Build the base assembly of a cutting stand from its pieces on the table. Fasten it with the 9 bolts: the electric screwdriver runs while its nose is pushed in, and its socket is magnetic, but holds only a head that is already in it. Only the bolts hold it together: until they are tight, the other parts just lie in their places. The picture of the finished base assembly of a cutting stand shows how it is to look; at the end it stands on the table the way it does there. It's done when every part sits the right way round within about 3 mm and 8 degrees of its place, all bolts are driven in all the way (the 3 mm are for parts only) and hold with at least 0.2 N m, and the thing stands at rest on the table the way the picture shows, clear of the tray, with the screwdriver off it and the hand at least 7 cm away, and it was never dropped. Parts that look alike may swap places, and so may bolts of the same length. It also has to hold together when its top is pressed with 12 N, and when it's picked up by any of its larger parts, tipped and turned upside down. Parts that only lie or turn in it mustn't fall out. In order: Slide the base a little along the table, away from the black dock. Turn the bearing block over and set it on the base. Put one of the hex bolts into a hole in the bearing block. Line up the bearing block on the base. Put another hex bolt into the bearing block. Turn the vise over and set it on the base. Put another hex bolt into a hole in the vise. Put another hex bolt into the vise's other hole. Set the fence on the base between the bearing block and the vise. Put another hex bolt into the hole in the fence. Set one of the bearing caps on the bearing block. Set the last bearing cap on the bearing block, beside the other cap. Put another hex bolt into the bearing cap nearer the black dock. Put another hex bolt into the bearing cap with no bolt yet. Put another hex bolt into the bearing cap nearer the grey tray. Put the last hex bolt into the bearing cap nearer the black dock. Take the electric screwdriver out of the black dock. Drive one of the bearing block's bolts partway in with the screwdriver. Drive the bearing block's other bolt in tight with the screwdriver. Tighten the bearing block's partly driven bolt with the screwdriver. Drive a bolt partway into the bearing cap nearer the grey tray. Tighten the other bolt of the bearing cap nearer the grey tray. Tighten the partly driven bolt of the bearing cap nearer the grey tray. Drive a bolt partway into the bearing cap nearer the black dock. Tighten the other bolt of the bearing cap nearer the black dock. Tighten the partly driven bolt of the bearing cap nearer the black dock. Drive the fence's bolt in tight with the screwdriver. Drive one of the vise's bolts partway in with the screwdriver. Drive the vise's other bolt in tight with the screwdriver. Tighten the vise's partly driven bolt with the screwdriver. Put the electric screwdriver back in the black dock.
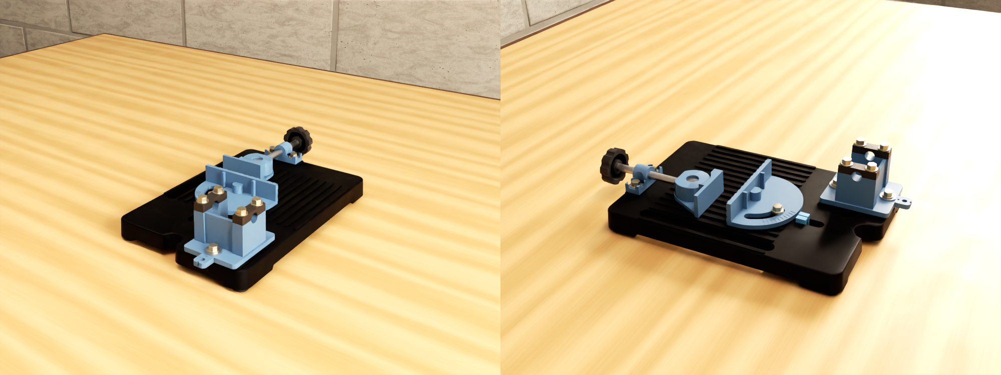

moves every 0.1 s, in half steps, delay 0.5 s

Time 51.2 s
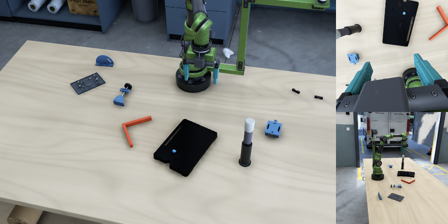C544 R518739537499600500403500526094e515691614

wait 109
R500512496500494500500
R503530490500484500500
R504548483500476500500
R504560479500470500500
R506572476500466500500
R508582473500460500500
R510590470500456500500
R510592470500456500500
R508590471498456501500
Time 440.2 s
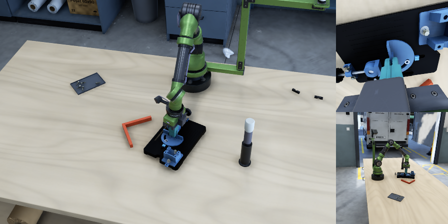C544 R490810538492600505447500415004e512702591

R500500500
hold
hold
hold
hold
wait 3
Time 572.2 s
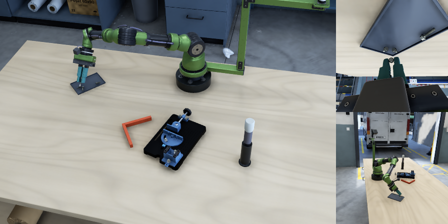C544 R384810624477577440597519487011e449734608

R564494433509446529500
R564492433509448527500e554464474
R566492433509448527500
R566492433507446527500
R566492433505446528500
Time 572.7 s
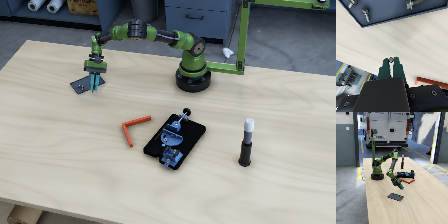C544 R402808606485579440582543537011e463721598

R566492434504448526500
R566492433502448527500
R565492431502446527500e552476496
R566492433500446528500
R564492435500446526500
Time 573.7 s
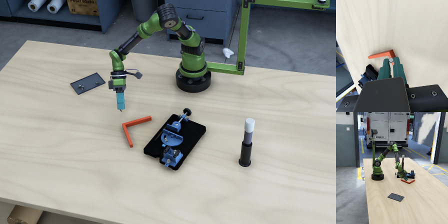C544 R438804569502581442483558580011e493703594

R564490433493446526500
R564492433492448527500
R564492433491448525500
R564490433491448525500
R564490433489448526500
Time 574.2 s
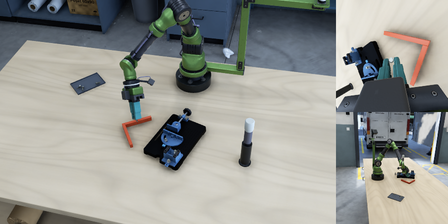C544 R456802550511581443433548556011e503700596

R566490433487446527500
R564492435486448525500
R561492439486450523500
R559492442487454522500e519510482
R548496453490464517500
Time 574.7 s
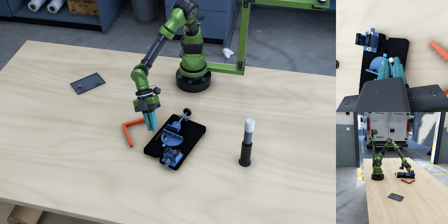C544 R471800534518581444407532515011e508699596

R536504466490472513500
R520512479494484507500
R507518491497494503500
R501514497
R501506502
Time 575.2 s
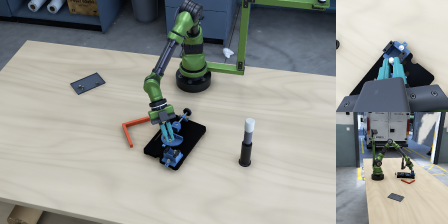C544 R490797515527579446407506462011e513702591

hold
R500500500
hold
hold
hold
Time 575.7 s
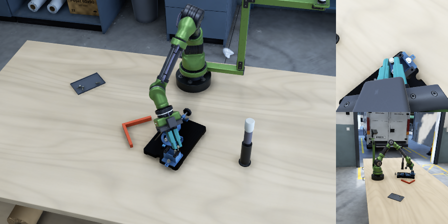C544 R494800511529579445412500453011e513704588

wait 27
R500504500498500501500
R500506500
R500506500
hold
R500502500501498497500
R500502500499500496500
R500500500496502500500
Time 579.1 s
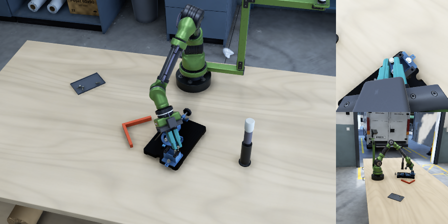C544 R494801511529578445412499453011e513704588

R499500498496502501500
R500500500500502504500
R500500500504502505500
R501500502507500501500
R501500502506498498500
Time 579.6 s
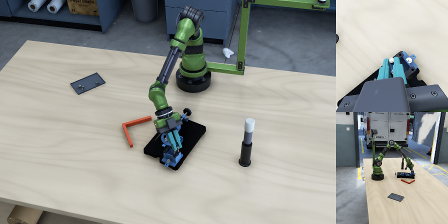C544 R494801511529577444412500453011e512704588

R500500500500496496500
R499500498497498497500
R500502500496502500500
R500504500
hold
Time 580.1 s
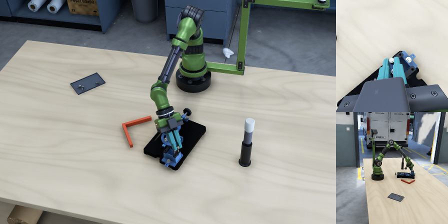C544 R494802511528579446412500453011e513704588

R500504500
R500506500
R500508500
R500508500
R500508500
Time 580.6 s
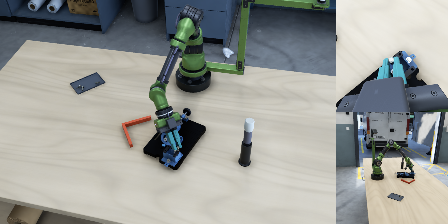C544 R494802511529578444412499453011e512704587

hold
hold
hold
hold
hold
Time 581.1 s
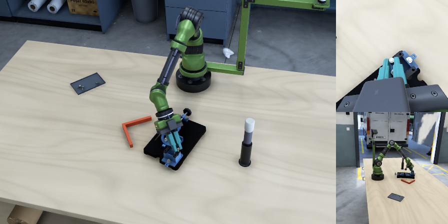C544 R494804511529578444412499453011e512705587

hold
hold
hold
R500500500501500502515
R500500500501500502504
R500500500500500500500
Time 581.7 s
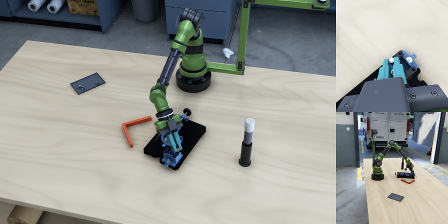C544 R494804511529578444412499453011e512705586

hold
hold
hold
hold
hold
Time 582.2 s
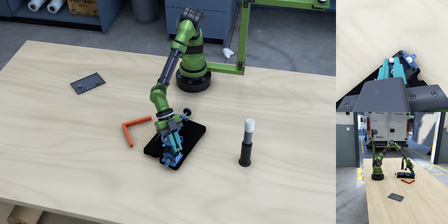C544 R494804511528578444412499453015e512705586

hold
hold
hold
hold
hold
hold
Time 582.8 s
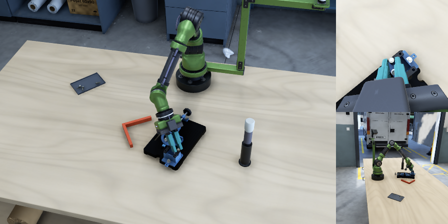C544 R494804511529578444412499453015e512705586

hold
hold
hold
hold
hold
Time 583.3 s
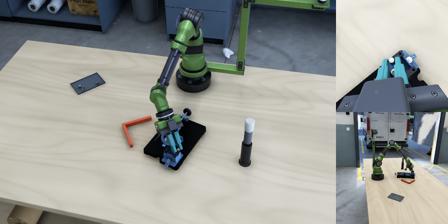C544 R494804511529578444412499453015e512705586

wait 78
R500498500
R499490503
R497480508500500500508
R492470516500502500500
R486466523501504497500
R470478534506516489500
R454496547514530481500
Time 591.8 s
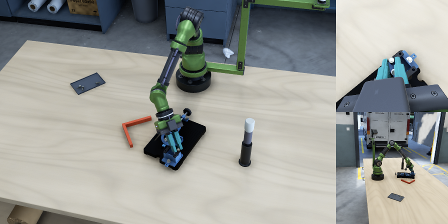C544 R494804511529578444412499453015e512705586

R443504557518540475500
R437506562519546473500e490496506
R436510565519550473500
R436512567521550472500
R434510567521550472500
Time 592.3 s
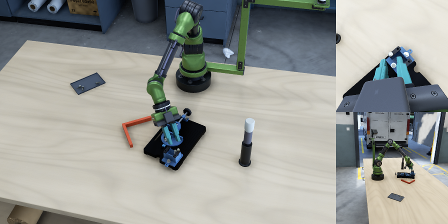C544 R488797518528579445408506462023e511700593

R436510565519552473500
R436510565517552474500
R434510566518552475500
R432512566518552475500
R434512566516552476500e472520479
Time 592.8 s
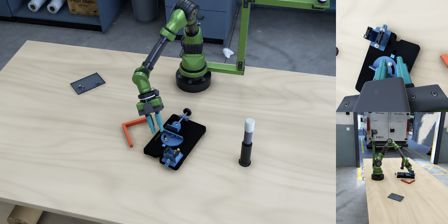C544 R471799535524582448406533509023e506700595

R436512565516552476500
R436512567516554476500
R434512567514554477500
R433510568514554477500
R432510566513554478500
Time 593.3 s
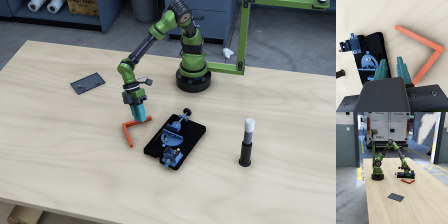C544 R453802554519585451434548558023e499703592

R434512566513554478500
R436510565513556478500e452538487
R436508565513556480500
R435510563511554480500
R435510563509556479500
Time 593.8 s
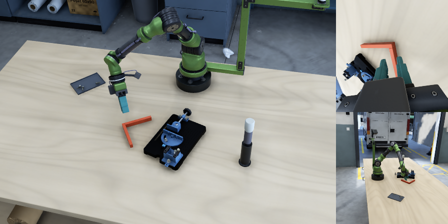C544 R435805572515588455484547587023e487710589

R434508567510556481500
R434508567510556481500
R436510565510558481500e445550514
R436510565508558482500
R436510565508558482500
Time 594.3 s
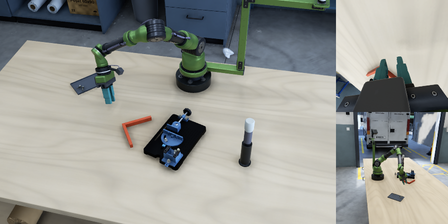C544 R419808588511590458535536587023e476718587

R436510567508558484500
R439510563507554484500
R441510558506550487500e457550539
R449508551504544490500
R458506541503538492500
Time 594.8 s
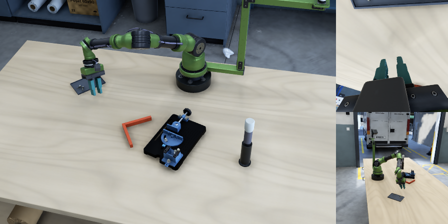C544 R399810609506592462584516552023e457733594

R475502523500522496500
hold
hold
R500500500501500502500
hold
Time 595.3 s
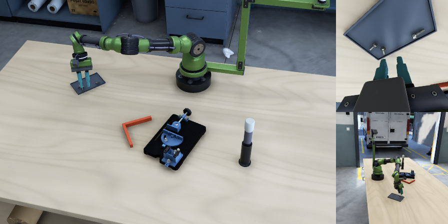C544 R384813625502594466600501508023e446745604

hold
hold
hold
hold
hold
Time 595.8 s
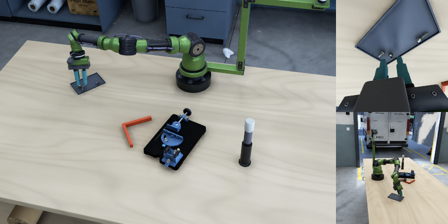C544 R382813627500594466600500501023e446746605

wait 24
R499504498500500500493
R500514494
R499522492
R500520496
R501514497
R500512496
R500510496
R499506498
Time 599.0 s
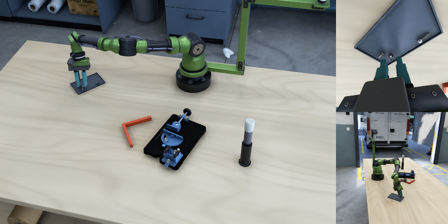C544 R381816626500594466600500501016e446747604

hold
hold
R500500500500500500484
hold
hold
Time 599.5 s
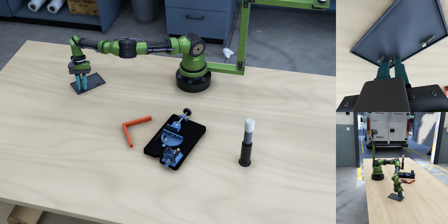C544 R382819625500594466600500501016e446748604

hold
hold
hold
hold
hold
hold
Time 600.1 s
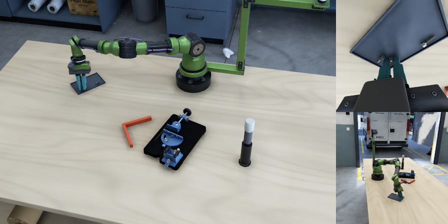C544 R381819625500594466600500501011e445748604

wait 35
R500496500
R502484499
R506472493
R518472475500496500500e516482474
R533482459502494499500
R546494443502492499500
R554502431499490498500
R559506422499488498500
R561506421500488500500e554488437
R558506425500488500500
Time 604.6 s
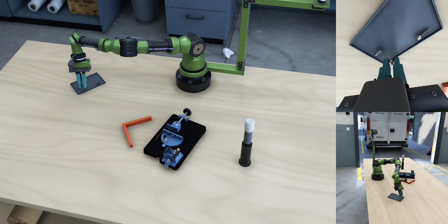C544 R384814621501594466600500503011e449744598

R554506431499488498500
R545504441499492498500
R532506457499494498500
R517514478
R504522494
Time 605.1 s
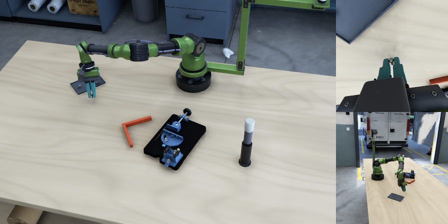C544 R398814603503594466599501512011e461740585

R500520500
R498514501
hold
R500502500
hold
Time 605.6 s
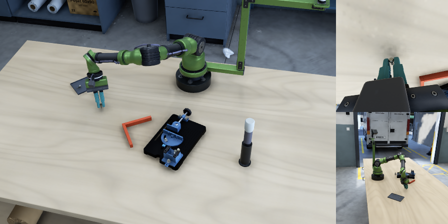C544 R409817590507594466598500519011e470739576

hold
hold
hold
hold
hold
R500500500500500500514
R500500500500500500505
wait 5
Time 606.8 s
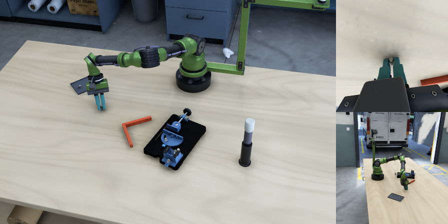C544 R409820590507594466598500519011e470740576

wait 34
R500498500498500501507
R501490502493500499500
R500484504483500496500
R499488507467502494500e461482544
R497492510454502493500
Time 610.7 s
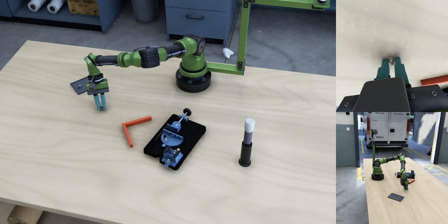C544 R409820590507594466598500519016e470740576

R497492514447502491500
R495490515444502490500
R497490514447502491500
R497490514454502493500
R496492512465502493500
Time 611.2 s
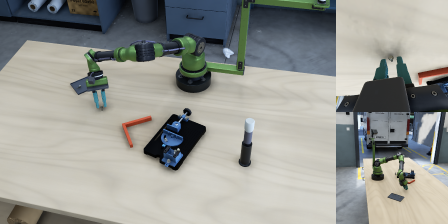C544 R408817591510583445598500518023e462736585

R499494509474500495500
hold
R500500500497500499500
hold
hold
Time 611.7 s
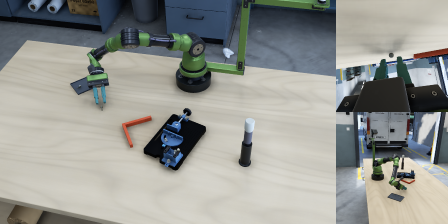C544 R407815595514550414599500516023e448737608

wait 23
R500500500500500500493
R501506493
R503514486
R504514483500498500500
R503510486
R501508487
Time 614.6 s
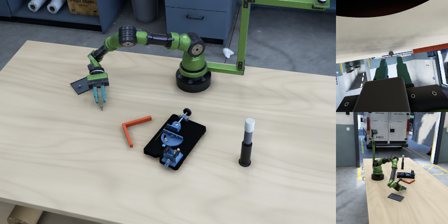C544 R407814595515545412599500516023e446738611

R502508488
R501504493
hold
R500500500
R500500500500500500484
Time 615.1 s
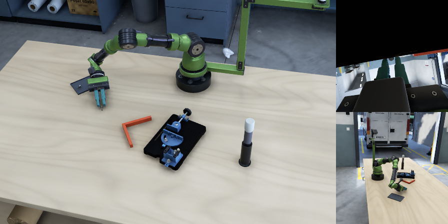C544 R408817592515545412599500517016e446739609

Re501504493
hold
hold
hold
hold
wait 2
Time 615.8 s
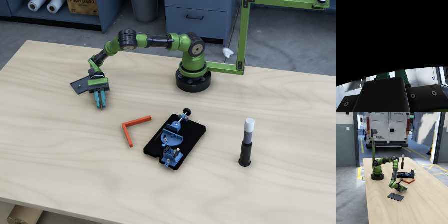C544 R408818591515545412599500517016e447740608

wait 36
R500496500
R501482497
R506470493501500504500
R519468482506498510500
R535474469513494516500
R550484452520492522500
R559490442522490528500
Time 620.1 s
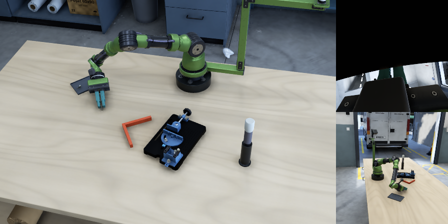C544 R409816590515545412599500517011e447739607

R563490436525486529500e597456420
R564488435527484530500
R566488434527484530500
R569488436526484528500
R569490436526482526500e635482454
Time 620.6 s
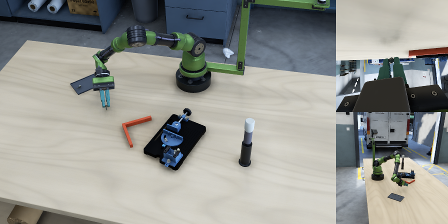C544 R419810580510559420596515523011e462726593

R569490436528482526500
R568488434529480525500
R570486433529480523500
R571488435529478523500e631522493
R571488435529478523500
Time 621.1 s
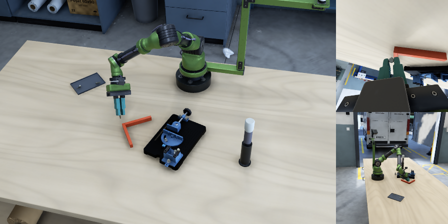C544 R435807564503577437586531541011e489718579

R570488433530478520500
R568486434531478518500
R567484436533476517500e572544503
R565484437532476515500
R566486439532478515500
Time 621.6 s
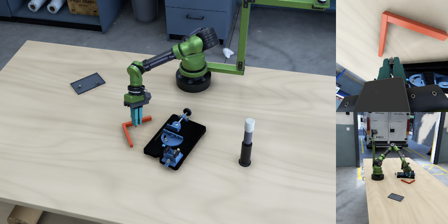C544 R454804547493591460568534565011e526719573

R565486442531478513500
R560486446530480510500
R552490453527482508500
R540498465521486504500
R526506474514490503500
